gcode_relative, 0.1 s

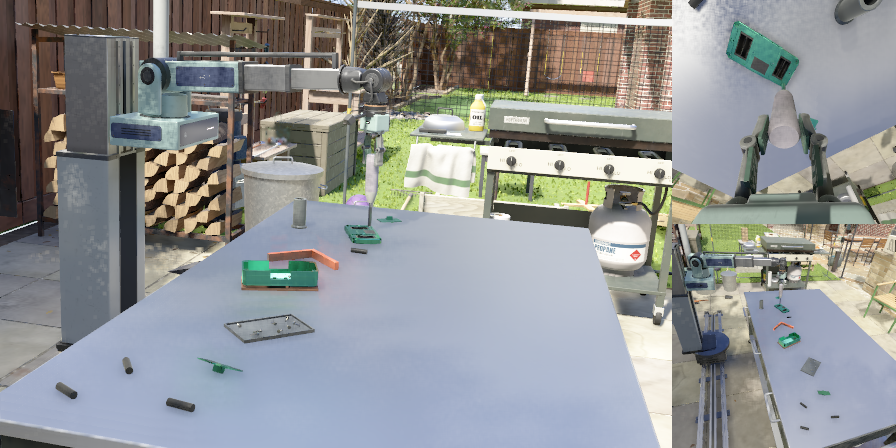R 766 -162 213, 1 0 -100, -78 62 -1, 37. Base. Camera 1152 -2443 555, -20 95 -23, 97 22 5

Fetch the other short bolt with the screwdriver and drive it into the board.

G91 G1 X0.4 Y-0.3 Z-1.9 A0.0 B0.0 C0.0 S0.3
